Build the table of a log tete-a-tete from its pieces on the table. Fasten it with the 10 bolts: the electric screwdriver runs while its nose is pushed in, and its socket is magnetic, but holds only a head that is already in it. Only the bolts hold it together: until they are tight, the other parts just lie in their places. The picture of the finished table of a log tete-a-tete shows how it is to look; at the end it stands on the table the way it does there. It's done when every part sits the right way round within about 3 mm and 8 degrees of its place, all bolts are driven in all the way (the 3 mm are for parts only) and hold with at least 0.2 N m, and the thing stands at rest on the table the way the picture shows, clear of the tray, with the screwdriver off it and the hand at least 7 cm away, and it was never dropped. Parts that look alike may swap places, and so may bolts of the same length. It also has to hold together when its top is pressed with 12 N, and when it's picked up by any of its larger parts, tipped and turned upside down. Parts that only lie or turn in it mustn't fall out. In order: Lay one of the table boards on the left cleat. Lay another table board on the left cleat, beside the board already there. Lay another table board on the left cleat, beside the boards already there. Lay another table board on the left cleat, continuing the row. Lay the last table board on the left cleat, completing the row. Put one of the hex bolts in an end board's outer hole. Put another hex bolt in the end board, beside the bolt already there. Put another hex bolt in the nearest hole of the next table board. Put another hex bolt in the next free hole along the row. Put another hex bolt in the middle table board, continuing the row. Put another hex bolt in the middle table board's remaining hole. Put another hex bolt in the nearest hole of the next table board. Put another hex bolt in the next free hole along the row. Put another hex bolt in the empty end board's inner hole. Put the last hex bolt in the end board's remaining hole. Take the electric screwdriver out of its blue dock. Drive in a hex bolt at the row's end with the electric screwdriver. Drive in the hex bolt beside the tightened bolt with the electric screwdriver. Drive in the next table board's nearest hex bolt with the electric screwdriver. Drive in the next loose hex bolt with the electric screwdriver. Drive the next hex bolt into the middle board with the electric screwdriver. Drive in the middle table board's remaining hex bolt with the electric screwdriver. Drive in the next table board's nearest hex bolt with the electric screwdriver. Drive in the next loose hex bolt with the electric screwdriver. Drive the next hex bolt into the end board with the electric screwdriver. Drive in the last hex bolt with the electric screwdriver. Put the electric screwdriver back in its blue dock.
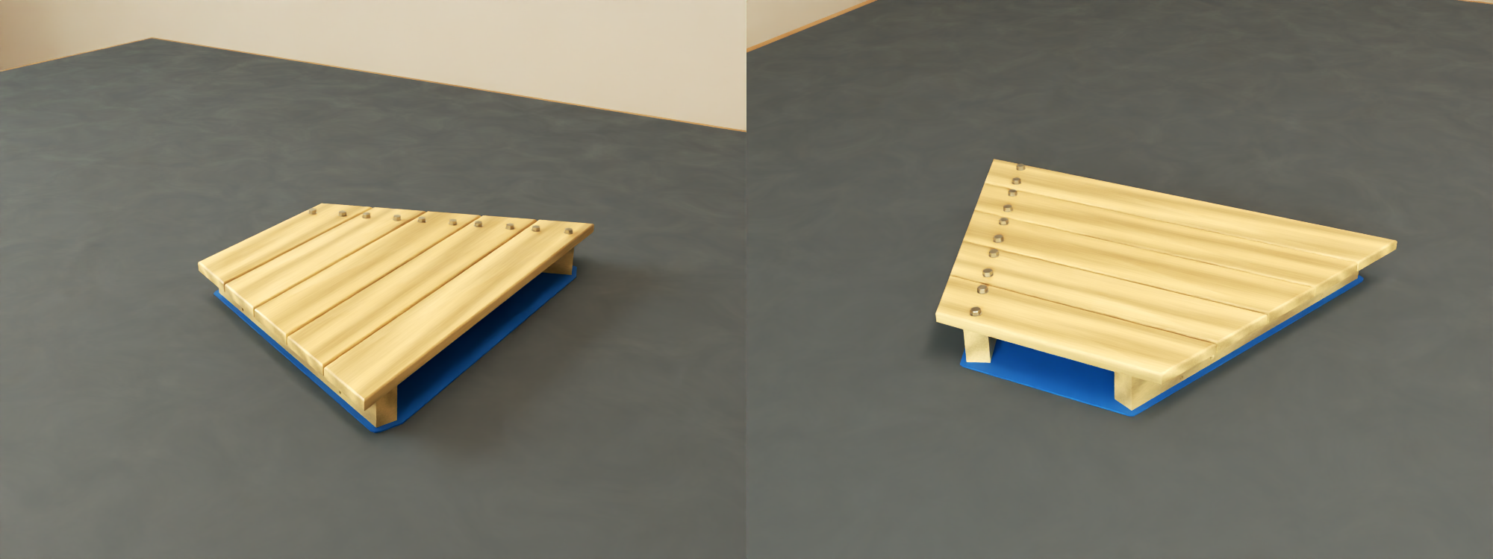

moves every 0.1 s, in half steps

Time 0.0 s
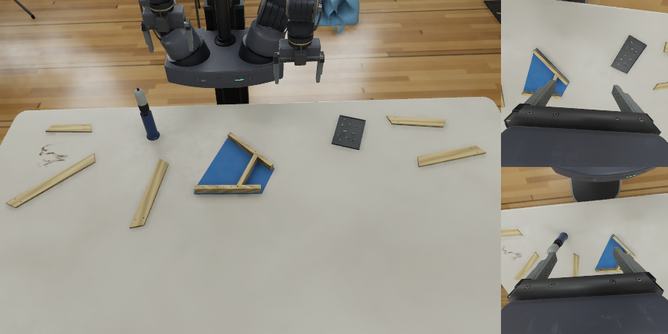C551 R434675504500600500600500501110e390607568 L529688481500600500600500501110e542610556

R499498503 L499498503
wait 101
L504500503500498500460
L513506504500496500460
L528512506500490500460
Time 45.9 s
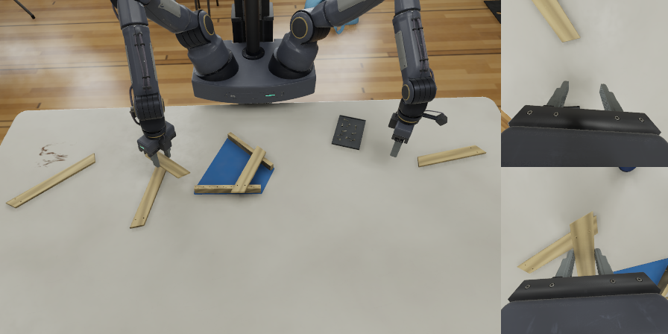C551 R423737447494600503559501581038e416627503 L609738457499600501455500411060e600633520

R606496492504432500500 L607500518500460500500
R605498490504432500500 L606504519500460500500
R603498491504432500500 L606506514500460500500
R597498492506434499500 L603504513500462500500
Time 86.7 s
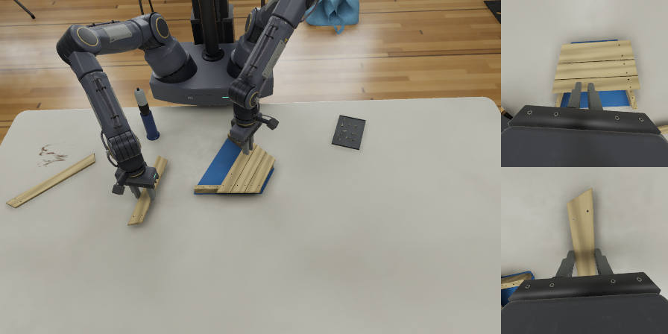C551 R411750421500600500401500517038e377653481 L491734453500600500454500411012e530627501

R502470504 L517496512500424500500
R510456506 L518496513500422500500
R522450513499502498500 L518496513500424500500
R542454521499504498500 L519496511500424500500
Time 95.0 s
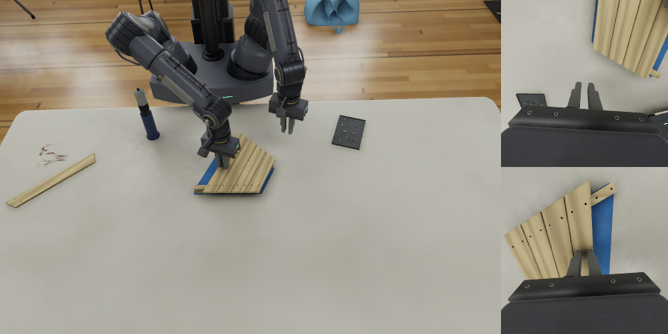C551 R471747448500600500408500539012e414645480 L523730470500600500408501539012e505611518

hold
R498500501
hold
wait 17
R499490503
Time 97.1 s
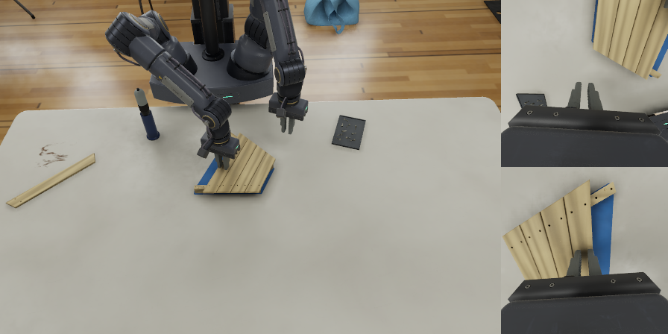C551 R471747448500600500408500539012e414645480 L523730470500600500408501539012e505611518

R498478501
R489464501
R477456498500502500540
R458458497500504500540
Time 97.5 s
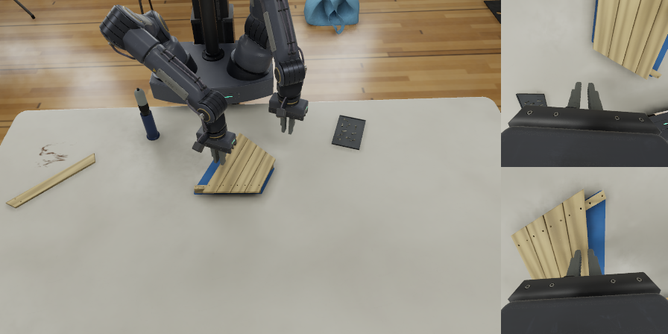C551 R468739447500600500408500540012e411641482 L523730470500600500408501539012e505611518

R439468495500506500540
R418484492500508500540e435484513
R401496489500508500540
R395500488500508500529
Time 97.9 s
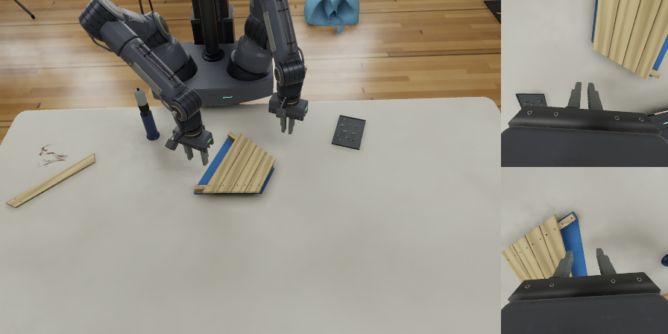C551 R449736445500600500411500545052e398637486 L523730470501600500408501539012e505611518

R400500488500508500500
R399502486500508500500
R395504488500510500500
R399504490500510500500
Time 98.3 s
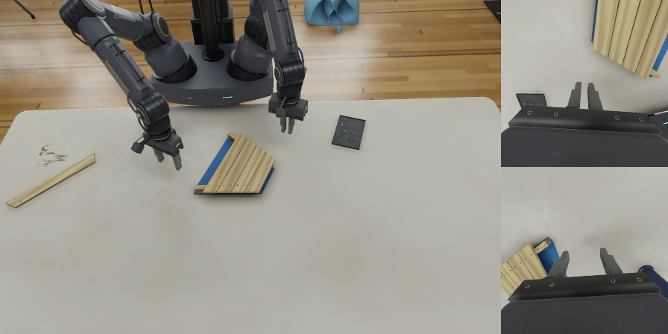C551 R427737443501600500414501551060e384635491 L523730470501600500408501539012e505611518

R398502493501508502500
R396500494501508502500
R395500492500508500500
R399500490500508500500
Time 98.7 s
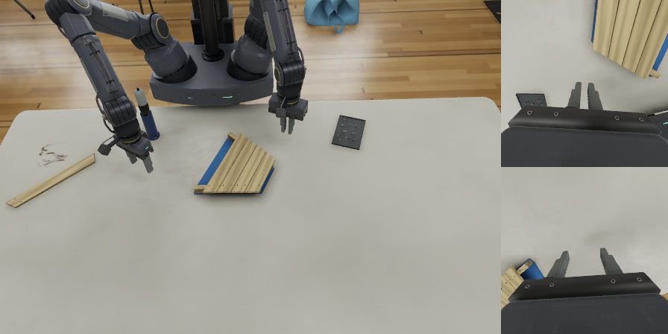C551 R405738441501600500417500556060e373634496 L523730470501600500408501539012e505611518

R397500491498510501500
R402500491498510501500
R398498489500508500500
R401500489500508500500
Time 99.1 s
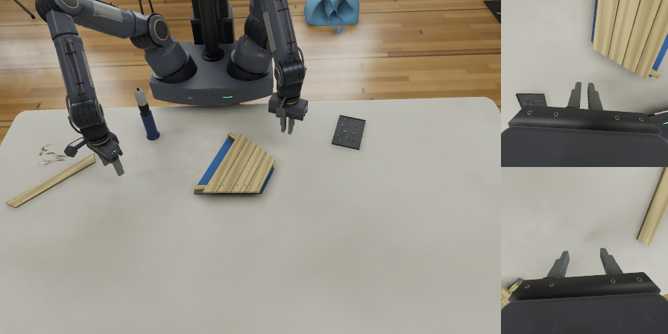C551 R383738439501600500421501561060e364634501 L522730470501600500408501539012e505611518

R400500492501508502500
R400500492501510502500
R400500492500510500500
R397502491500508500500
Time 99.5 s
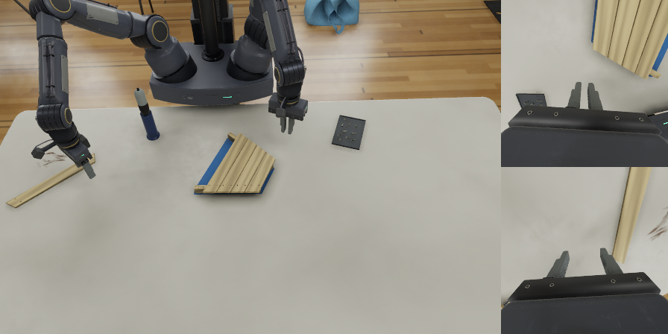C551 R360738438500600500425500567060e357638504 L522730470501600500408501539012e505611518

R399502490498508501500
R401502489498508501500
R395502488500508500500
R402502487500508500500
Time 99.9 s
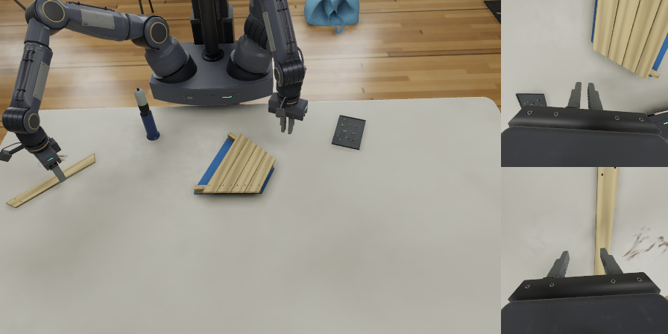C551 R338739436501600500429500571060e351644505 L522730470501600500408501539012e505611518

R404504488499510503500
R419514491499508503500
R439526495500506500500
R459534498
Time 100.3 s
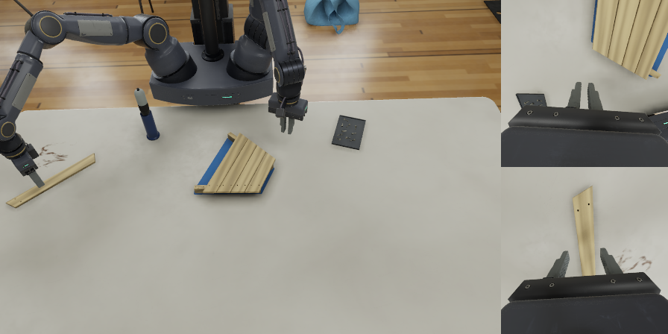C551 R322744434501600500433500575060e347653503 L522730470501600500408501539012e505611518

R480536501
R494530501
R498518501
R501508502
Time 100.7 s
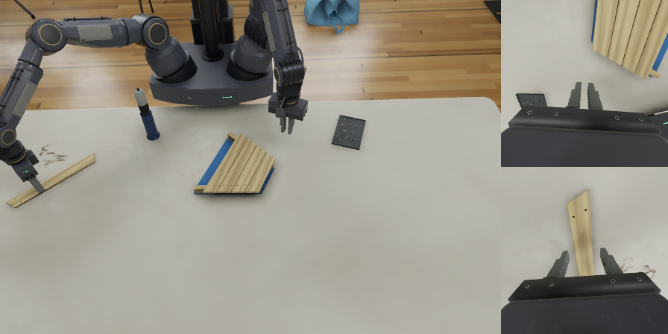C551 R320749434500600500433500574060e345658501 L522730470501600500408501539012e505611518

hold
hold
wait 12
R503500501
R503504501
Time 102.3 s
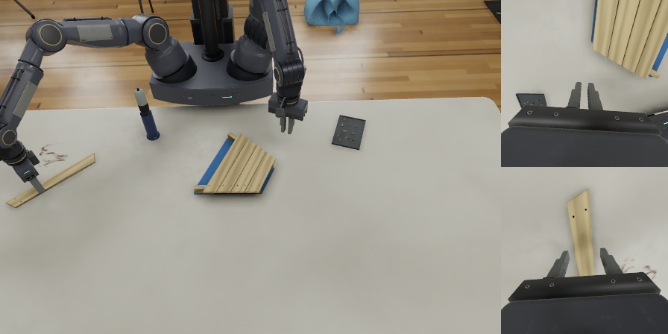C551 R321750434500600500433500574060e345658501 L522730470501600500408501539012e505611518

R500506500
R500506500
R500506500
R500504500
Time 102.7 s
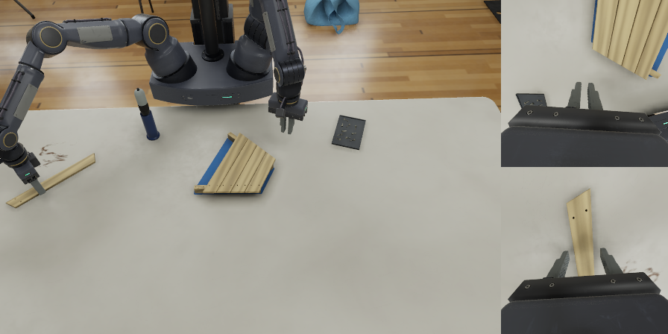C551 R320752434500600500433500574060e345660500 L522730470501600500408501539012e505611518

R500506500
R501506502
R502506504
R502506504
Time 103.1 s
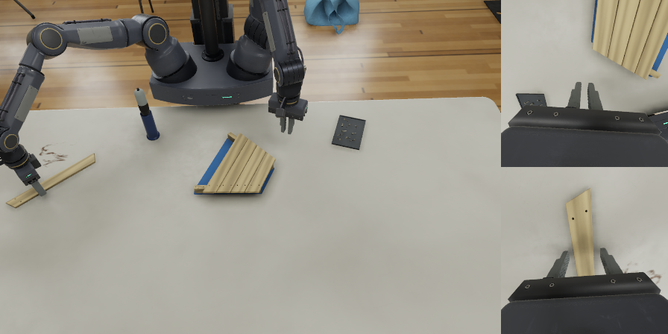C551 R320754434500600500433500574060e345661500 L522730470501600500408501539012e505611518

R501506502
R501504502
R503502501
hold
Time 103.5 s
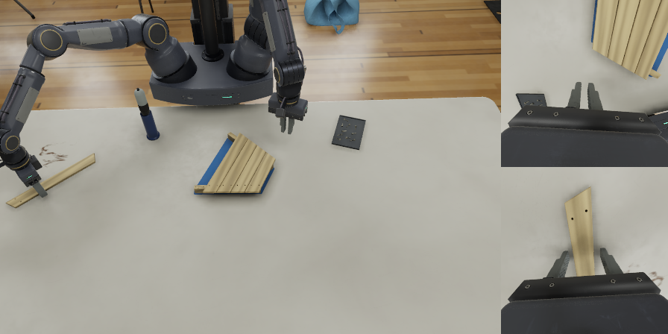C551 R320755434500600500433500574060e345662500 L522730470501600500408501539012e505611518

R503500501
R501502502
R501504502
R501498502
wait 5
R501496502
R501494502
R501492502498500501474
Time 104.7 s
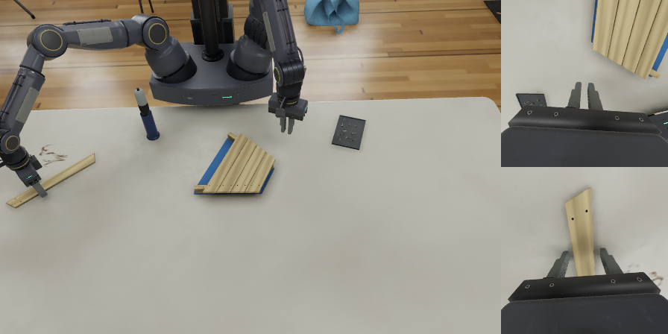C551 R320755434500600500433500574060e345662500 L522730470501600500408501539012e505611518

hold
hold
hold
hold
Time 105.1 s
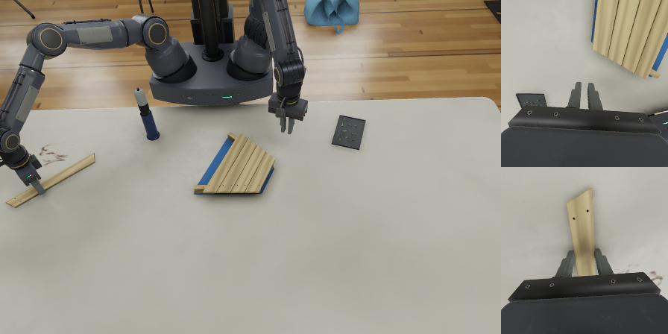C551 R320754434500600500433500574039e345661500 L522730470501600500408501539012e505611518

hold
R501496502
R501490502500500500493
R501482502500500500504
R503476501
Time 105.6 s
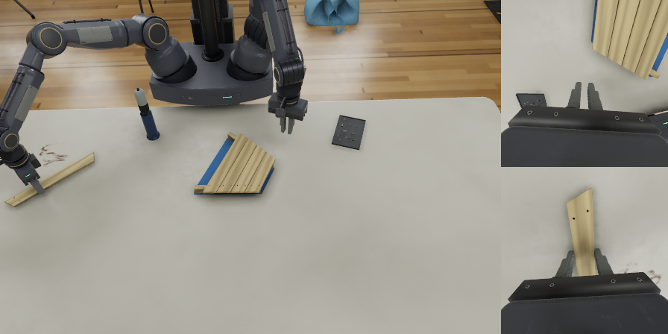C551 R320753434500600500433500575038e345660500 L522730470501600500408501539012e505611518

R504478503
hold
hold
hold
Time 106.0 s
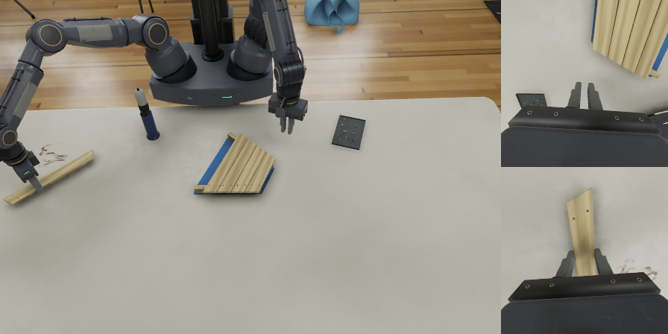C551 R320750434500600500433500574038e345659501 L522730470501600500408501539012e505611518

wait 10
R503494501
R501484502
R503472501
R510458502
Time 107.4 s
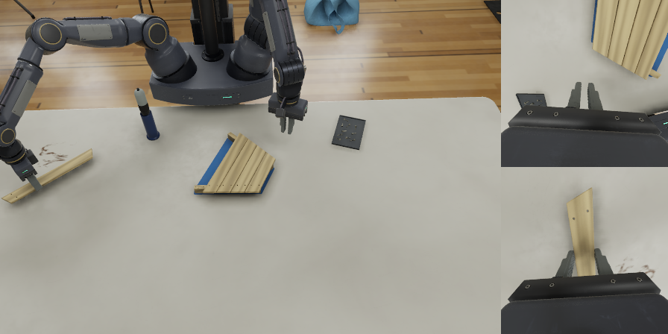C551 R320748434500600499433500575038e345657501 L522730470501600500408501539012e505611518

R524450504
R546454506500498500500
R569464508
R588482510501498497500
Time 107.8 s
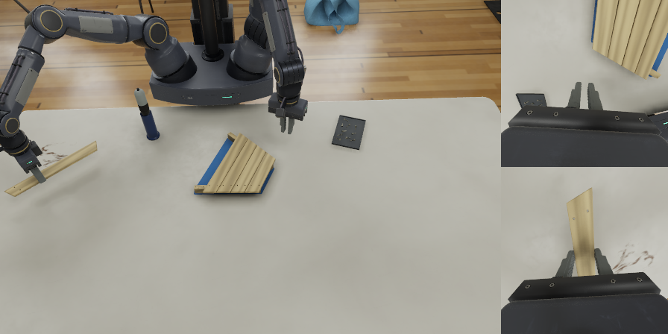C551 R329739434500600499433500574038e349648504 L522730470501600500408501539012e505611518

R602494511501496497500
R607498513499496498500
R612496513
R609494512498498496500
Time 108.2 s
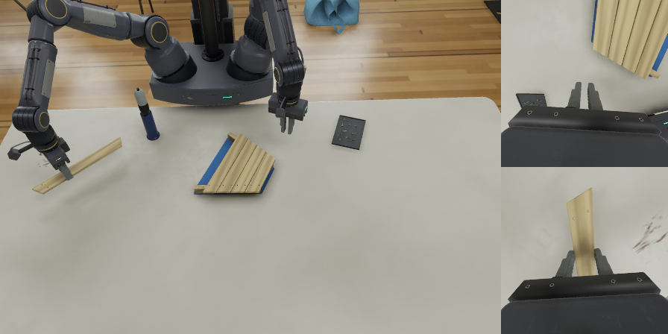C551 R349738435501600499431501572038e355640505 L522730470501600500408501539012e505611518

R607494513500496496500
R604494515
R606494514499496498500
R605496512499496498500
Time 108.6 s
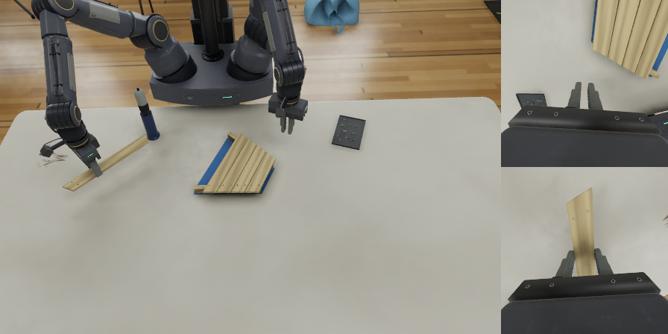C551 R371737438503600499430503571038e361635503 L522730470501600500408501539012e505611518

R609498512498494496500
R609498512498492496500
R606496516499488498500
R606496516499486498500
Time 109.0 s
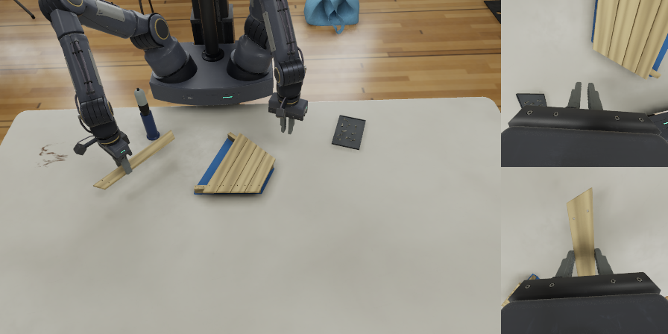C551 R397737440504600498425505566038e369633500 L522730470501600500408501539012e505611518

R611498516499484498500
R608498515499484498500
R610498514498482496500
R610498514498482496500
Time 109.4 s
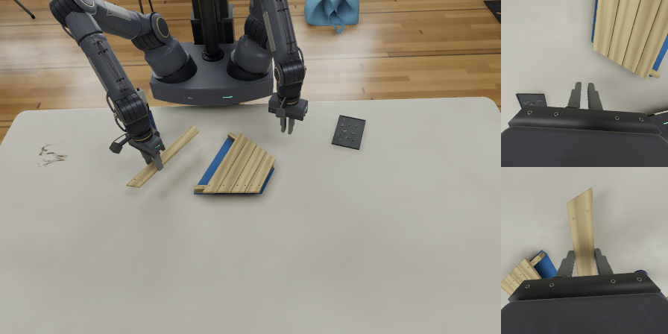C551 R421737442506600497418507557038e378633494 L523730470501600500408501539012e505611518

R605500512497484499500
R606500511497484499500
R608502510498484496500
R597504510498486496500
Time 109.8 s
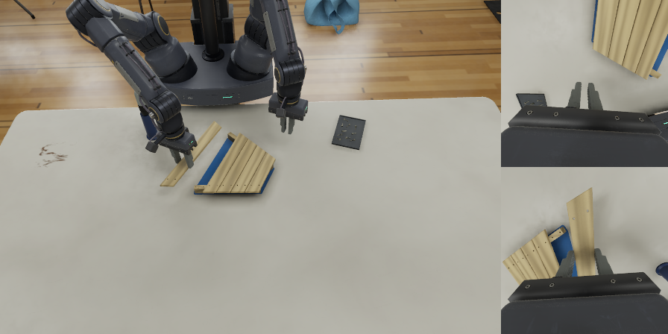C551 R444738444508600497412508546038e391635488 L523730470501600500408501539012e505611518

R586508511497488499500
R564516508497490499500
R541522506499492498500
R520522504
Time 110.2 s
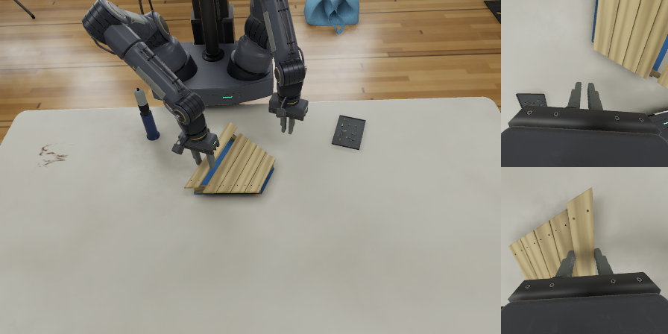C551 R458741445509600496408509539038e400639484 L523730470501600500408501539012e505611518

R509516504
hold
hold
hold
hold
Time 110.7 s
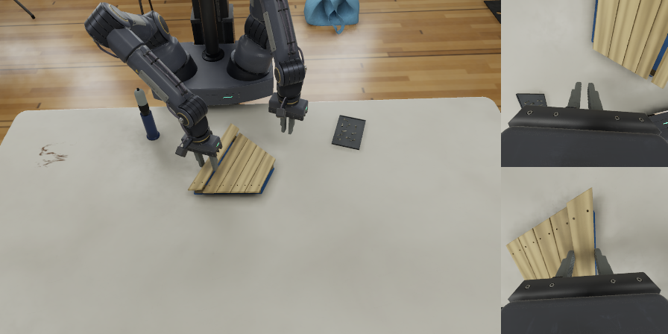C551 R460743445509600496408510539038e401640483 L523730470501600500408501539012e505611518

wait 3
R499500503
hold
hold
R499500503
R499504503
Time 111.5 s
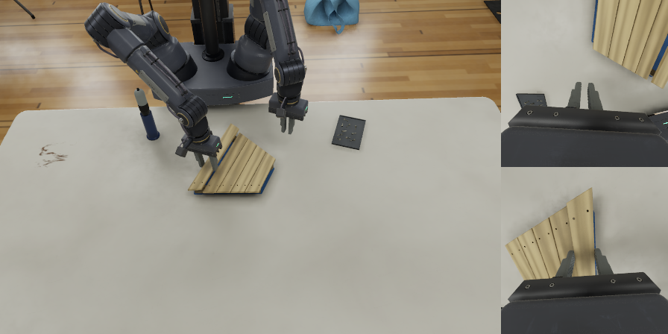C551 R460744445509600496408510539038e401640483 L523730470501600500408501539012e505611518

R499508503
R498508501
R500508500
R501508502
